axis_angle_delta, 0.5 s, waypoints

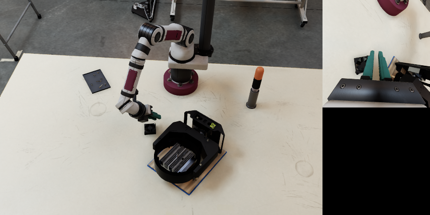R 275 -93 51, -46 44 -77, 5 88 47, 12. Camera 1338 30 1267, -68 -6 -73, -9 100 0

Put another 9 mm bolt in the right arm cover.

position: 0.6 0.1 0.2; rotation: -0.12 -0.58 0.81 41.4
